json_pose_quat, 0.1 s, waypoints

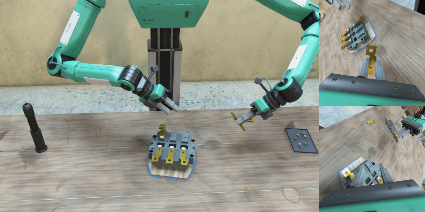R 409 -6 187, 0 71 -70, 52 60 61, 42. L 445 262 146, -2 -72 -69, -61 56 -56, 17. Camera 1298 -93 864, -80 4 -60, 5 100 0
{"right": {"position": [0.409, -0.006, 0.187], "rotation": [0.106, -0.247, -0.889, -0.372], "gripper": 0.042}, "left": {"position": [0.445, 0.262, 0.146], "rotation": [0.136, 0.292, -0.872, 0.369], "gripper": 0.017}}

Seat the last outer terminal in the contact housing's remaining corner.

{"right": {"position": [0.447, 0.062, 0.217], "rotation": [0.282, -0.297, -0.663, -0.626]}, "left": {"position": [0.459, 0.131, 0.181], "rotation": [0.287, 0.292, -0.666, 0.623], "gripper": 0.000}}
